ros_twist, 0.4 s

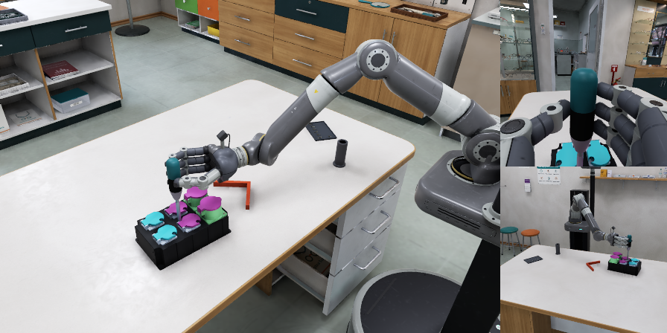R 631 641 239, 31 95 0, 95 -31 0, 30, tips 0 -28 176, 30 24 178, 0 24 177, -30 24 178. Base. Camera -129 1197 915, 55 -61 -57, -74 -67 1

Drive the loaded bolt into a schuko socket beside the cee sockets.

twist: {linear: {x: -0.002, y: -0.002, z: -0.002}, angular: {x: 0.00, y: 0.00, z: 0.00}}
gripper: {position: 0.015}
thumb: {thumb_x: 0.000, thumb_y: 0.000, thumb_z: 0.000}
index: {index_x: 0.000, index_y: 0.000, index_z: 0.000}
middle: {middle_x: 0.000, middle_y: 0.002, middle_z: 0.002}
ring: {ring_x: 0.000, ring_y: 0.004, ring_z: 0.000}
cmd_vel: {linear: {x: 0.000, y: 0.000}, angular: {z: 0.000}}
